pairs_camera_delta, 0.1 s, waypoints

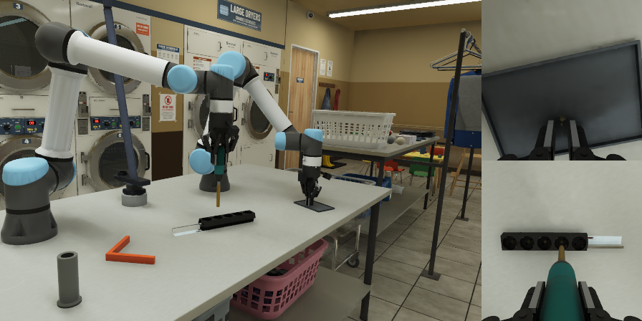R -70 -10 1188, -4 98 17, -83 6 -55, 32. L 290 166 1510, -3 99 16, 38 16 -91, 12. Camera 1196, 4 -99 -17

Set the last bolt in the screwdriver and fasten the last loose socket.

R: position x=+0 y=+0 z=+0 grip=-10 | L: position x=+0 y=+1 z=+0 rotation rx=+0.0 ry=+0.1 rz=-0.2 grip=-1
